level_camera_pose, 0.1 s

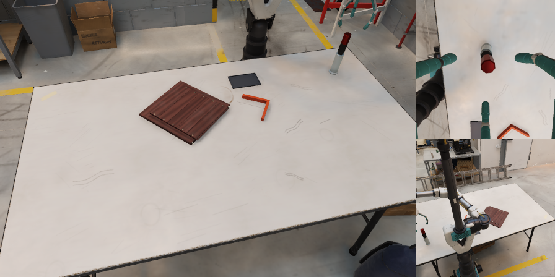R 673 739 1359, 0 100 2, -26 2 -97, 109, tips 0 -61 200, 53 31 199, -53 30 200. Base. Camera 1783, 1 76 66, 100 -1 0
R668685590500600502474502403109t500500500i500500500m500500500 B500500500

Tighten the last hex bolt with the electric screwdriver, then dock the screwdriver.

done
